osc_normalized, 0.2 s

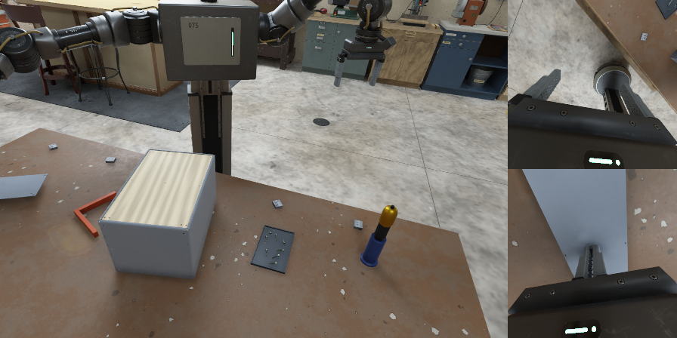R 430 -743 47, 0 -1 -100, -100 -3 0, 4. L 482 412 382, 0 0 -100, 0 -100 0, 110. Base. Camera 1296 -87 678, -79 19 -58, 19 98 5

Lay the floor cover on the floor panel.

[0.132, 0.141, 0.177, -0.003, -0.004, -0.158, 0.88, 0.000, 0.000, 0.000, 0.000, 0.000, 0.000, -1.00, 0.000, 0.000, 0.000]
